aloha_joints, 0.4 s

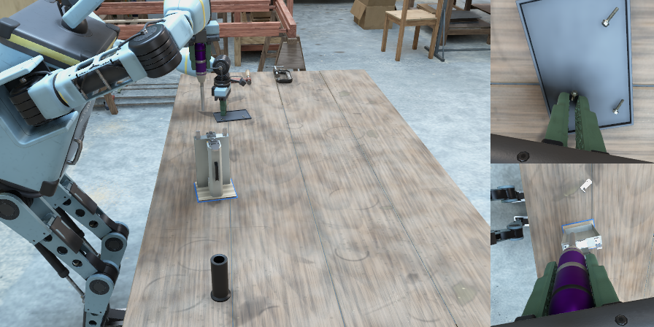R joints 137 11 -82 86 -69 103 -21, 453 5 390, 0 1 -100, 98 18 0, 32. L joints 69 60 -49 74 -110 83 -6, 508 523 15, 0 0 -100, -21 -98 0, 9. Torso joints 417. Base. Camera 533 -1383 831, 3 87 -49, 100 -4 -1
[1.207, 1.051, -0.850, 1.283, -1.918, 1.454, -0.099, 0.08, 2.395, 0.184, -1.423, 1.494, -1.211, 1.791, -0.372, 0.29, 0.417, 0.000, 0.000, 0.000]

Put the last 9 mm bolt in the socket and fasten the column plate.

[1.207, 1.052, -0.849, 1.284, -1.918, 1.454, -0.099, 0.00, 2.396, 0.184, -1.422, 1.493, -1.210, 1.791, -0.371, 0.00, 0.417, 0.000, 0.000, 0.000]
